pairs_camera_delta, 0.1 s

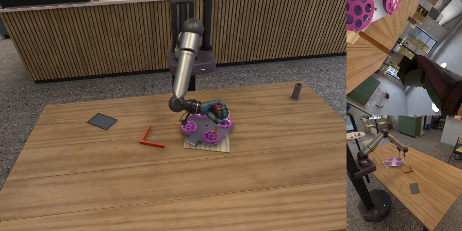R 240 23 1041, 71 53 -47, 70 -41 59, 0, tips 35 60 105, 20 34 72, 5 33 71, -9 30 66, -22 30 63. Base. Camera 877, -4 -78 -62

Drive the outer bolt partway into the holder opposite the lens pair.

position x=+0 y=+5 z=+2 rotation rx=+0.2 ry=-0.3 rz=+0.3 thumb thumb_x=-1 thumb_y=+4 thumb_z=-2 index index_x=+1 index_y=+12 index_z=-16 middle middle_x=+0 middle_y=+11 middle_z=-13 ring ring_x=-1 ring_y=+11 ring_z=-14 little little_x=+1 little_y=+10 little_z=-15
